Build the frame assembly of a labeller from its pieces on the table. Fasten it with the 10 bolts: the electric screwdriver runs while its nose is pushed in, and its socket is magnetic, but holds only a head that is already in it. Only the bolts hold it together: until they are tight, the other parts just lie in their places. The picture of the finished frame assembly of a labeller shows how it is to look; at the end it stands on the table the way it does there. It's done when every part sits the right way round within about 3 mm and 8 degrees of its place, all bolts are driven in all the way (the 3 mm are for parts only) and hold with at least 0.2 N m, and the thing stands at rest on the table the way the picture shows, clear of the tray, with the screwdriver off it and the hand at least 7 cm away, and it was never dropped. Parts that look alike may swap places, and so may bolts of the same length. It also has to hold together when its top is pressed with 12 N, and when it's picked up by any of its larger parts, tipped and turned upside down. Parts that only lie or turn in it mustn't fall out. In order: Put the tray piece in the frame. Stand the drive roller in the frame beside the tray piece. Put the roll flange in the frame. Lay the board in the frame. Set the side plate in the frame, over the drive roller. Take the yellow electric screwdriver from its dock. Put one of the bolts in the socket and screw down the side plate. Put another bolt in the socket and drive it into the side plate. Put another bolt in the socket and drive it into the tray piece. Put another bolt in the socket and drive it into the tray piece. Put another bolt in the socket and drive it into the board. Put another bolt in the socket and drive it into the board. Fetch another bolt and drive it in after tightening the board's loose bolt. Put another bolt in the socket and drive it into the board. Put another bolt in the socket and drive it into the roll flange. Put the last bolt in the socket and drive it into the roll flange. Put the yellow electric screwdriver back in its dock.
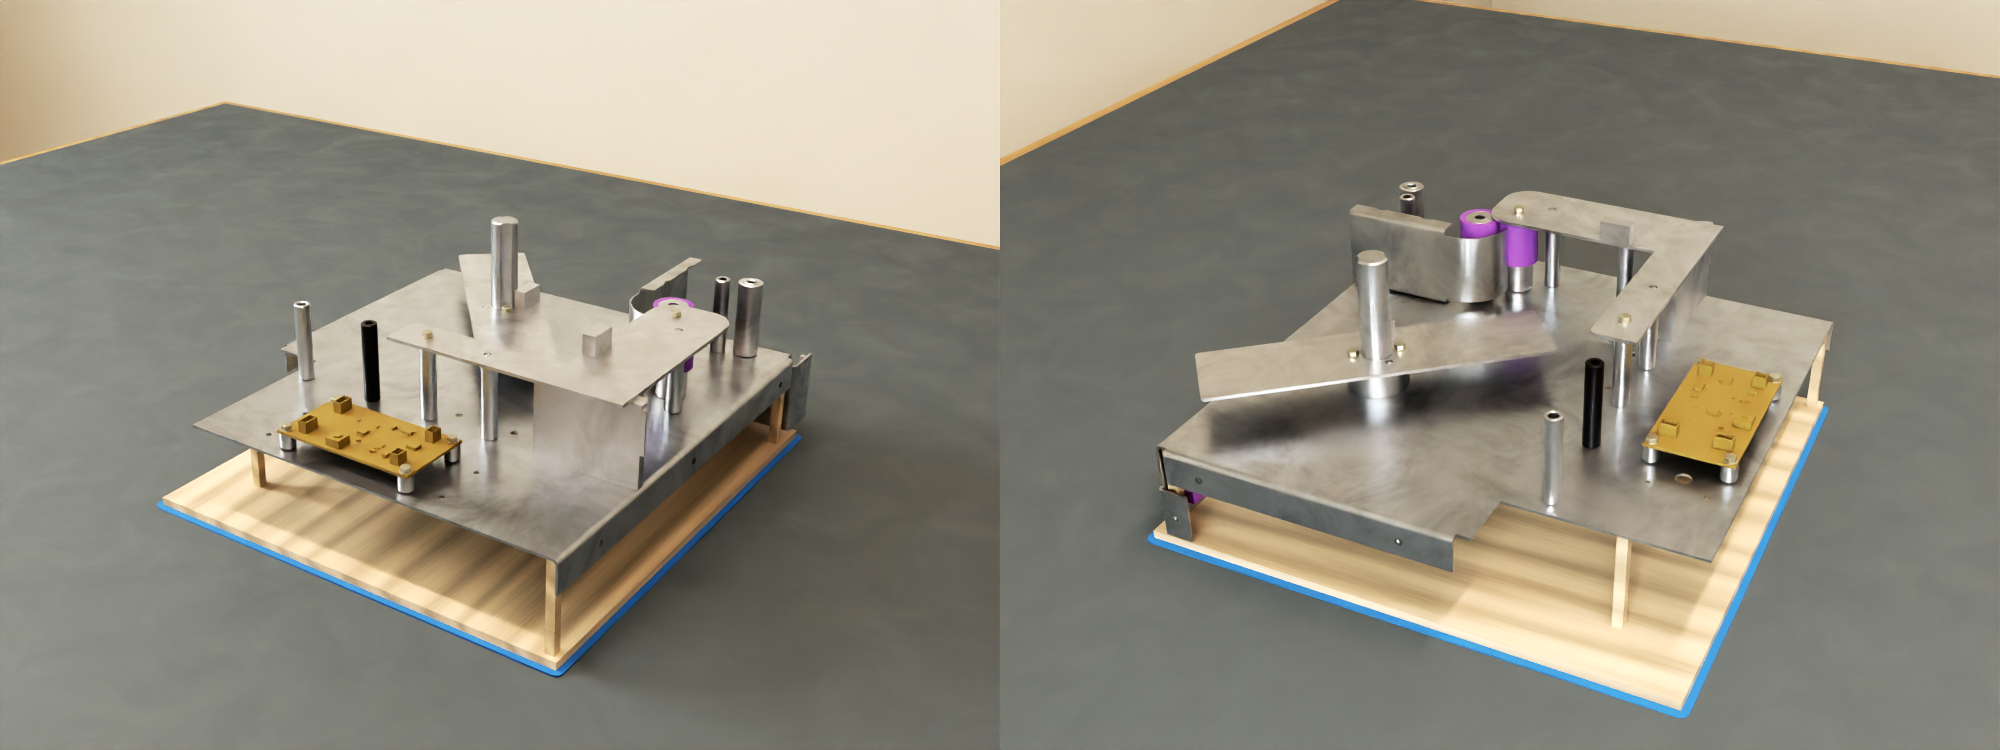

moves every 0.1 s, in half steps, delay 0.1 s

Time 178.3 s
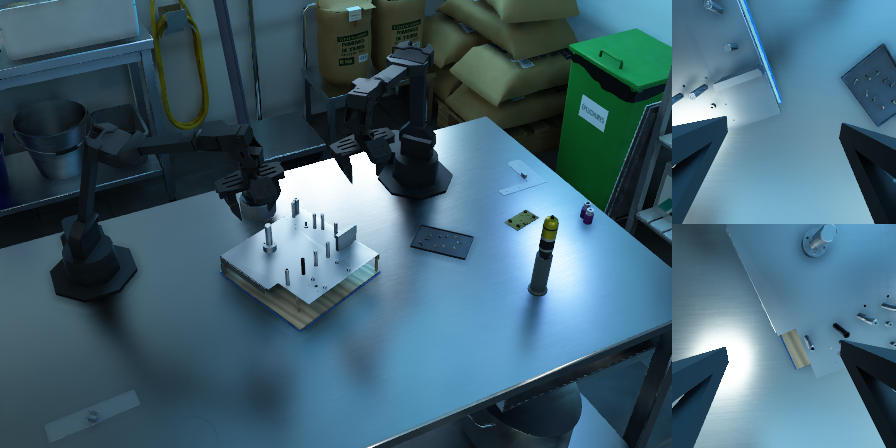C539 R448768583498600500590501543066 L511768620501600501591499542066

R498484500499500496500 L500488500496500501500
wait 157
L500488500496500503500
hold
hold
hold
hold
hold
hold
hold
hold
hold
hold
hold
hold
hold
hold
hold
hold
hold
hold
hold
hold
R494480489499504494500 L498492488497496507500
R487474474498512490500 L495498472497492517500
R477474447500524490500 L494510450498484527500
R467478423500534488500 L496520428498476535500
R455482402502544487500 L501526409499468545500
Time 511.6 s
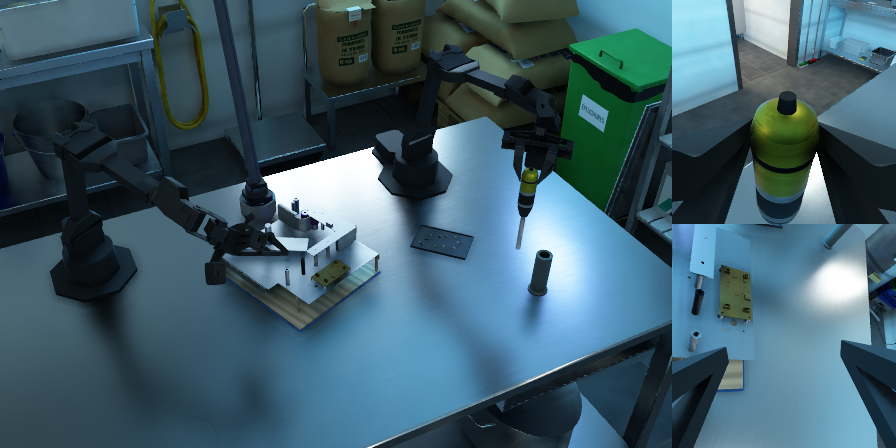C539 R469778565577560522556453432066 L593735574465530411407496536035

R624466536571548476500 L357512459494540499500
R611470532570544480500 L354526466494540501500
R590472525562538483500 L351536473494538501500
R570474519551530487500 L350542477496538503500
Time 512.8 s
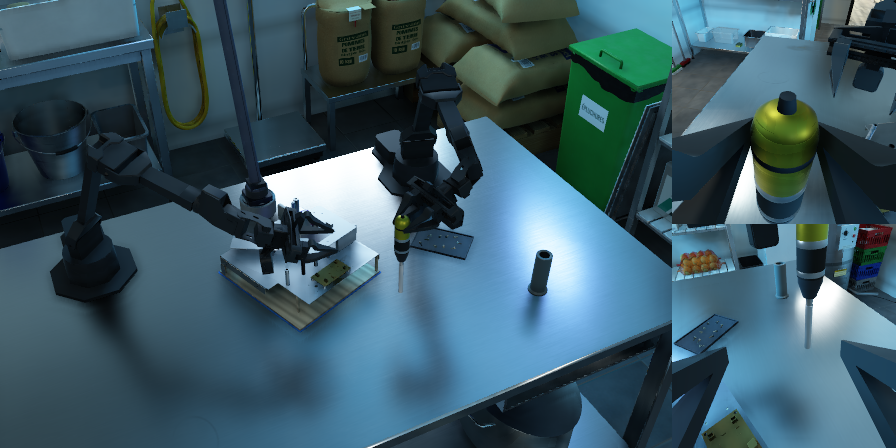C539 R495776573591537519520501402066 L525759565420529448445497583035

R500464500 L394518522495526505500
L418508520495520505500
L446498515495514505500
L469488511
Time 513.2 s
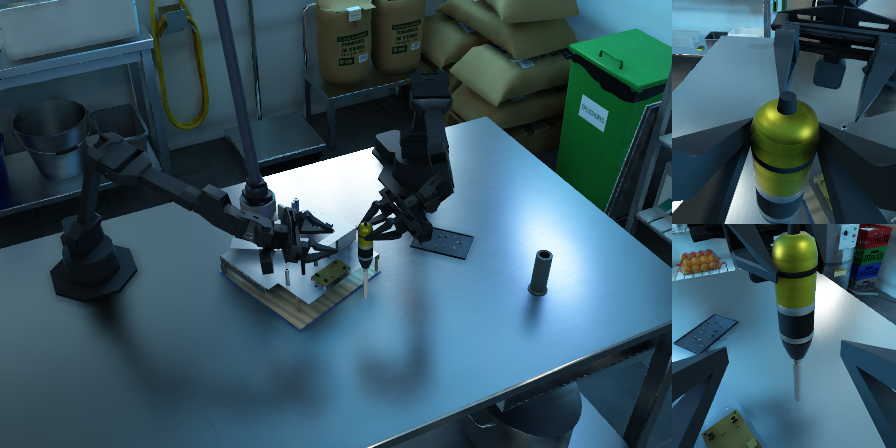C539 R495776573591537519520501402066 L509766568413529460457498590035

L487472508
L499458506492500503500
L503454504
hold
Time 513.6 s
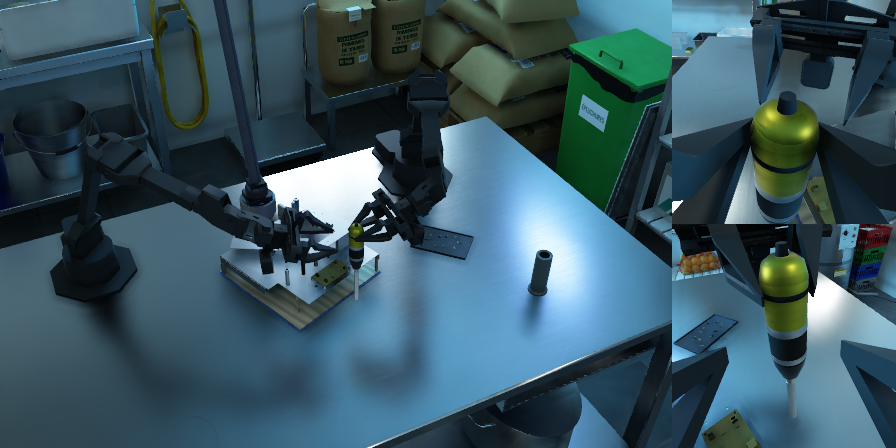C539 R495776573591537519520501402066 L506767569412528462459497591035

hold
hold
L501454504
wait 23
R500466500
R508474499
R520484499
R535490500
R547498504
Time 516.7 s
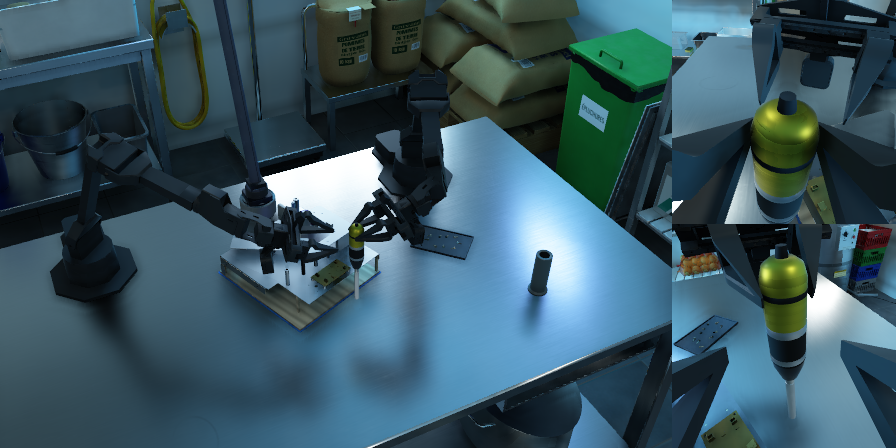C539 R496776572591537519520500402066 L506767569412528461459497591035

R554496507
R556494509
R556492507
R554492505497502494500
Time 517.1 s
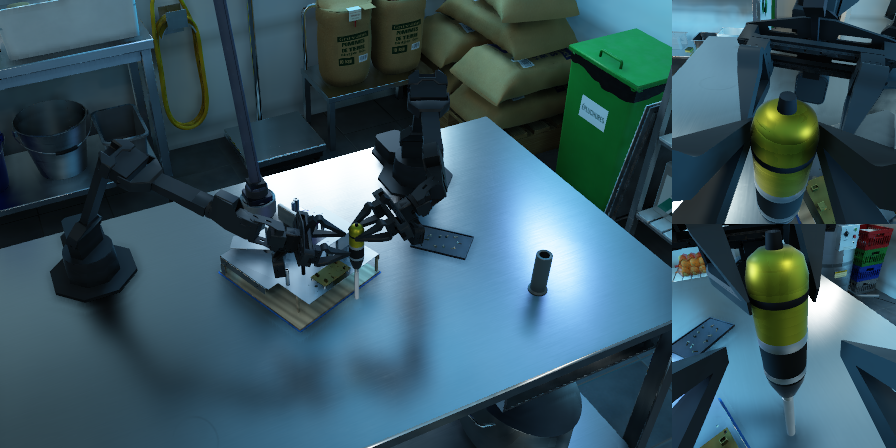C539 R504779573591536519520501402066 L506767569412528461459497591035

R545490504 L501456504
R537488504
R525482504
R516478501
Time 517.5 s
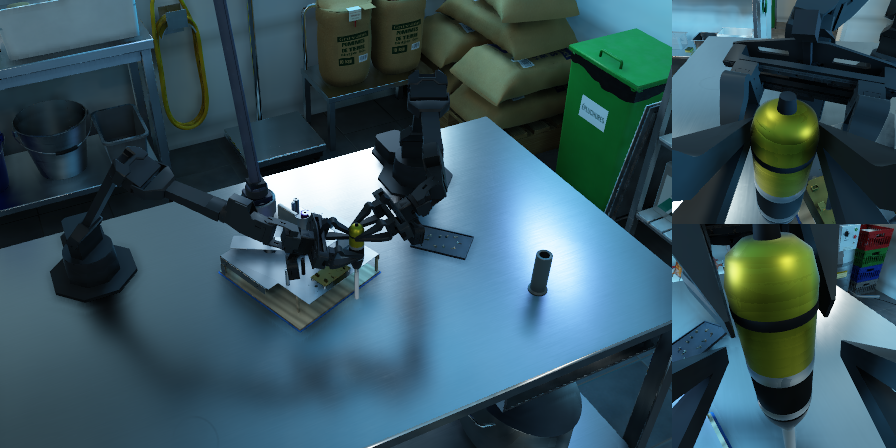C539 R510781574591536518519500402066 L506767569412528461459497591035

R508470501497500494500
R502460500497500492460
R500458502499500492460
R500458502499500492460
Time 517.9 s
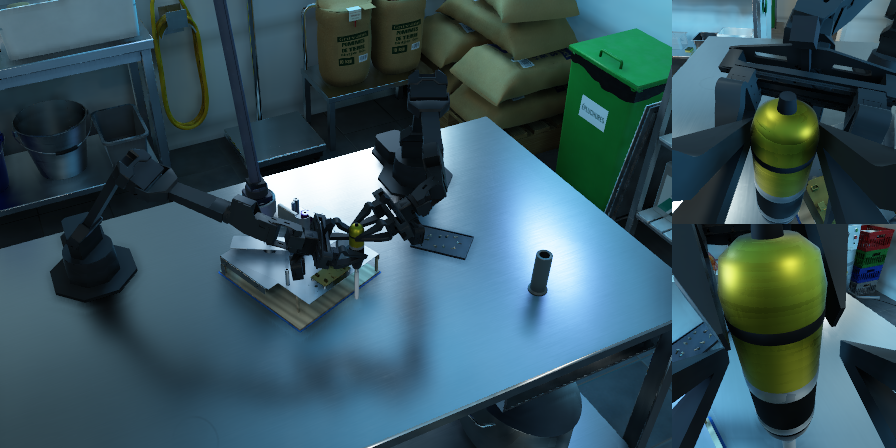C539 R511782574591536518520500402056 L506767569412528461459497591035

R500458502499500492460
R500460502499500494460
R500460500499500494490
R500460500499500494490
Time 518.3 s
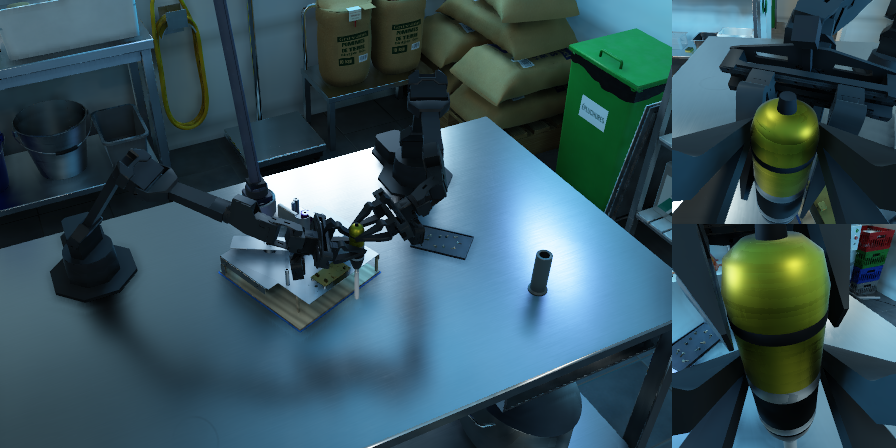C539 R511781574591536518520500402034 L506767569412528461459497591035

R500460500499500492490
hold
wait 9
R500460500 L501456504490500502527
R500452500 L501462504
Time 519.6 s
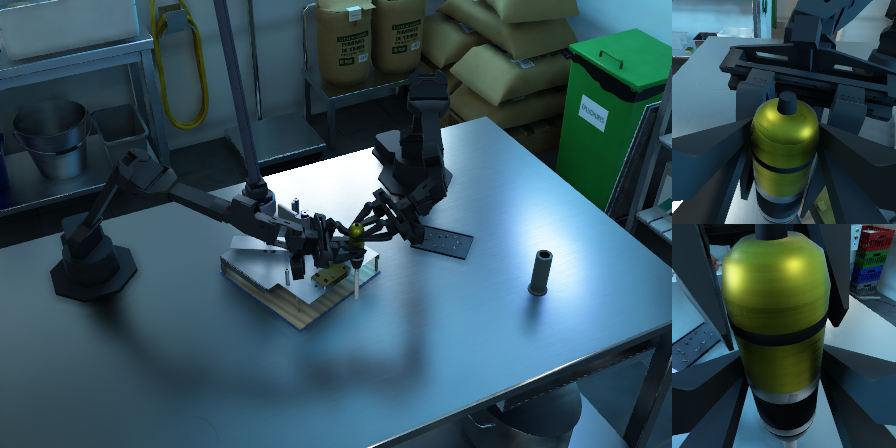C539 R511781574591536518520500402034 L506767569412528461459497591035

R500442500498502488500 L501468504492500501500
R500438500 L500470502494500501500
R502436500
R500438500
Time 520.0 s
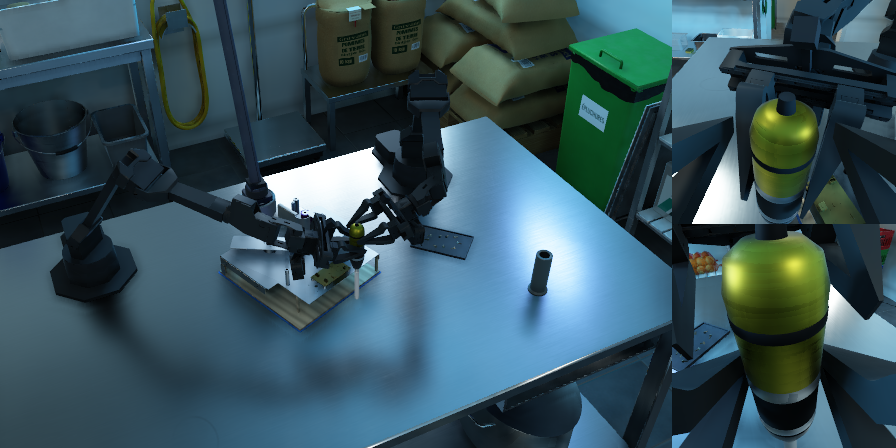C539 R511781574592536518519499402034 L506766569412528461459497591062

hold
L501466506
L504460510492500501500
L511454514
L521452519
L532446523490500500500
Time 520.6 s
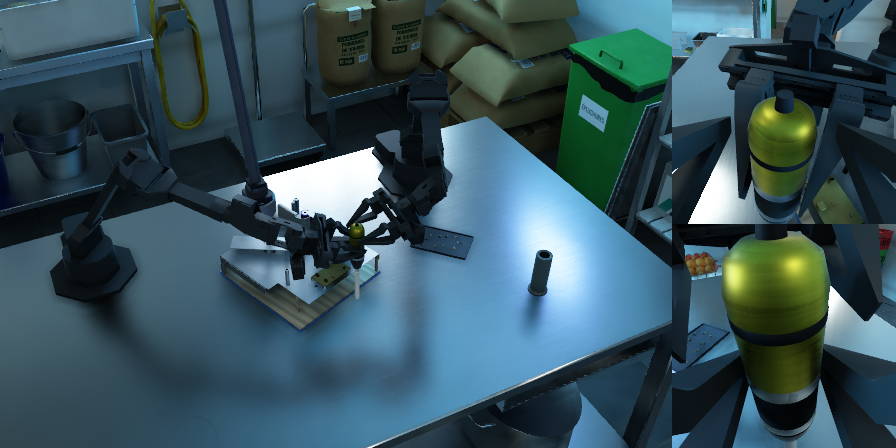C539 R511781574592536518519500402034 L507766569412528462459497591062

L543444525
L543446525
L541448526
L530452523
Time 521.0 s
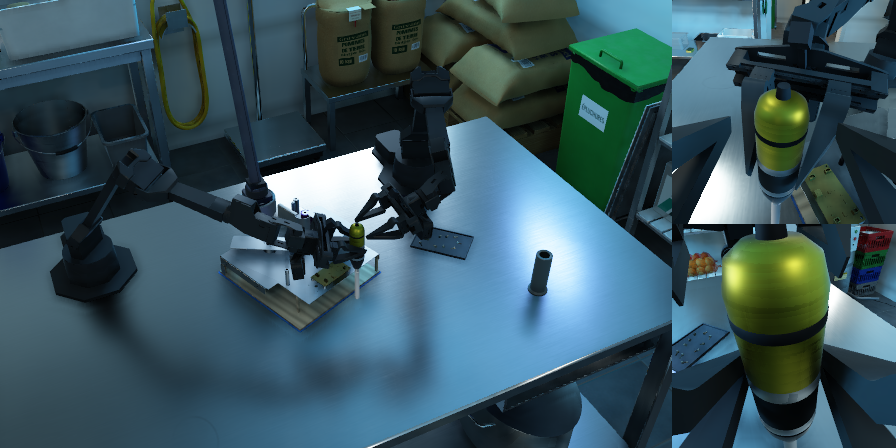C539 R511781574592536518519500402034 L513764571412528461459497591062

L519456519
L508464513
L501470506
L497472505494500501500
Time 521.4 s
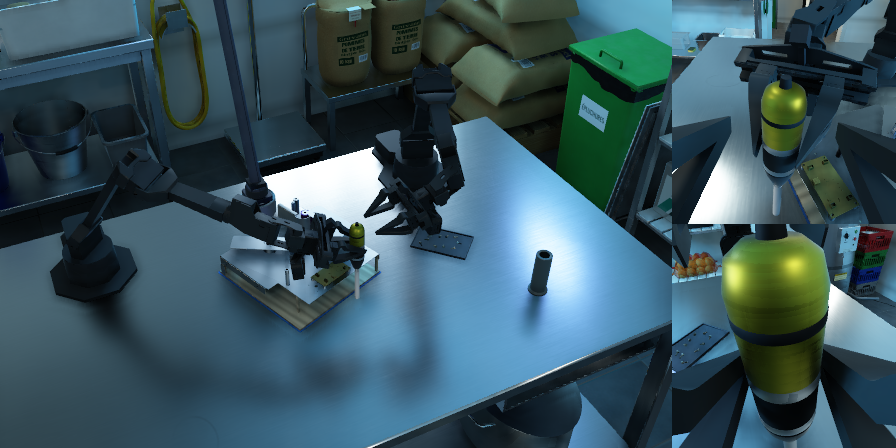C539 R511781574592536518519500402034 L516763573412528461459498591062

L496472503494500501500
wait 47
L501470508494500499500
L511464514491502497500
L519466527488504492504
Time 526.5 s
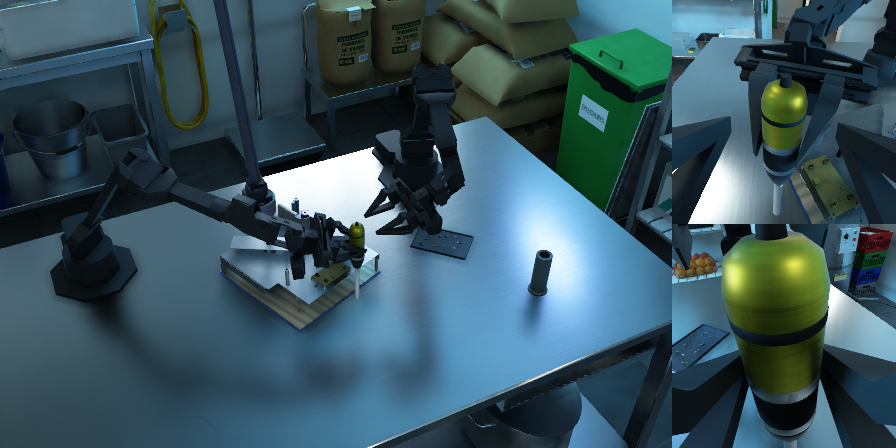C539 R512781574592536518519500402034 L516763573412528461459498591062

L529470538483506483500
L535480551477510471500
L535496563473514462500
L535512575470518452500
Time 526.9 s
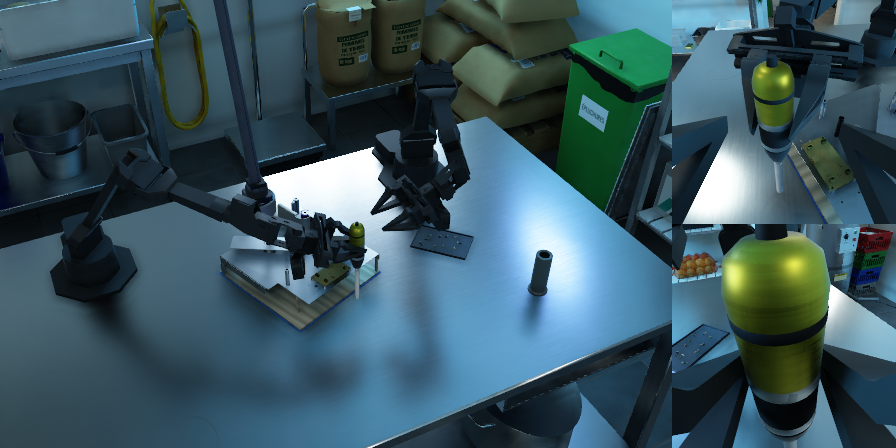C539 R512781574592536518519500402034 L521764579414537463464510593066

L535526585466524445500
L536538593463532437500
L541546599464538433500
L548550601464544431500
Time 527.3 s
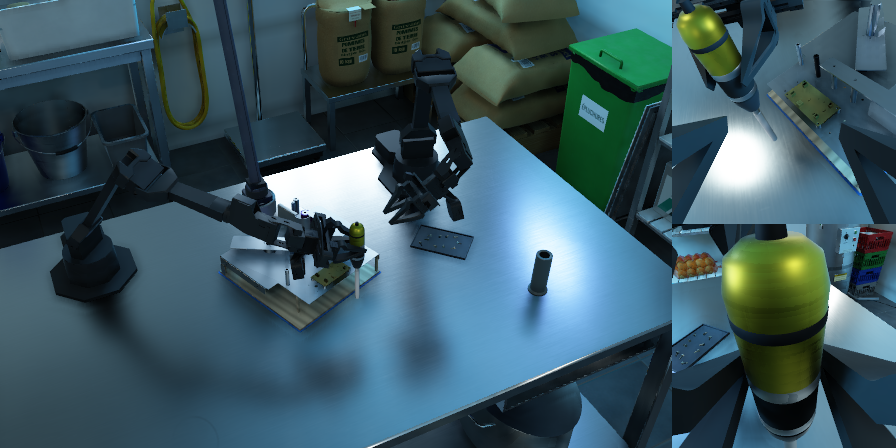C539 R512781574592536518519500402034 L527773592424557469488534593066

L554550602466546431500
L560550603468550432500
L564548603472554434500
L566546604477558435500
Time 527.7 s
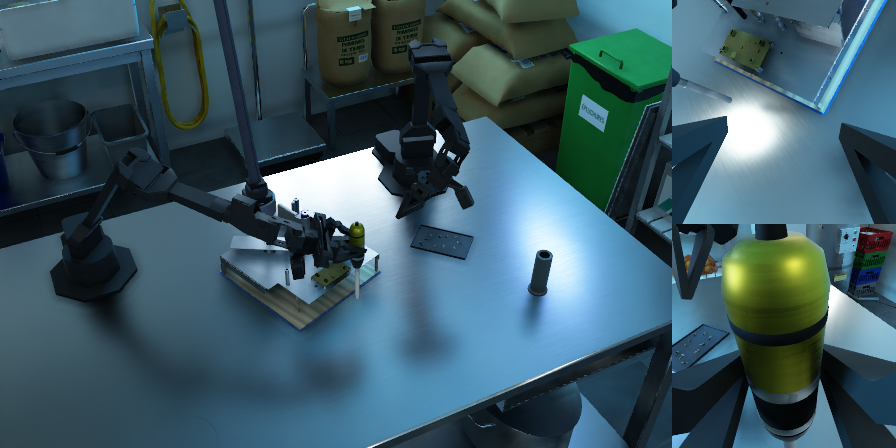C539 R512781574592536518519500402034 L535784608442578478529546584066

L569544606481562436500
L571542608484564440500
L573540607488566441500
L576536603491566445500
